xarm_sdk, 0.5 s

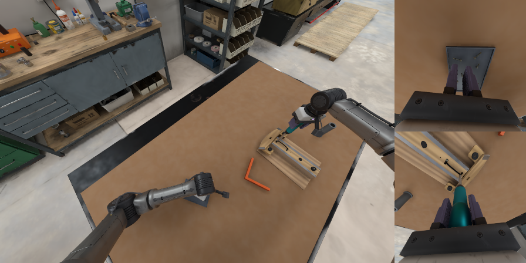R 576 -479 228, 2 0 -100, -1 100 0, 34. L 306 -28 42, 0 0 -100, -88 47 0, 14. Base. Head 0 60. Camera 227 0 763, 50 0 -87, 0 -100 0
right.set_servo_cartesian([576.0, -478.9, 228.1, -180.0, 1.0, -179.5])
right.set_gripper_position(311)
left.set_servo_cartesian([306.2, -27.9, 42.4, 180.0, 0.0, -118.3])
left.set_gripper_position(129)
base.move(0.0, 0.0, 0.0)
head.move(0.1, 59.9)

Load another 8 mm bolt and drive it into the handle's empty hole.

right.set_servo_cartesian([574.8, -478.9, 221.5, -179.9, 1.1, -179.5])
right.set_gripper_position(0)
left.set_servo_cartesian([305.7, -27.4, 42.3, 179.9, 0.0, -118.3])
